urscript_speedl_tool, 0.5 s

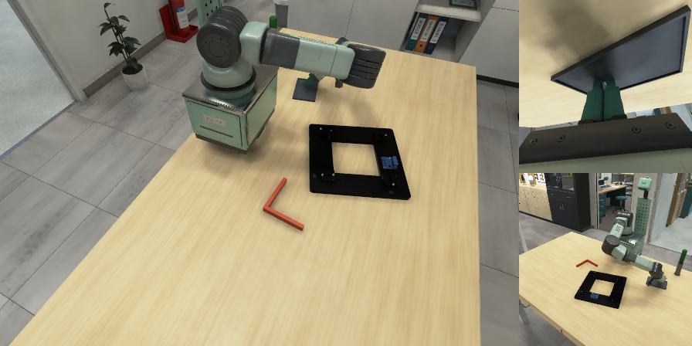R 200 722 1049, -46 83 33, -58 1 -81, 6. Camera 743, -1 79 61, 100 1 0

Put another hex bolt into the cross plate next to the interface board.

speedl(in_tool([-0.014, 0.001, -0.017, 0.00, 0.00, 0.00]), a=5)
rq_move(239)
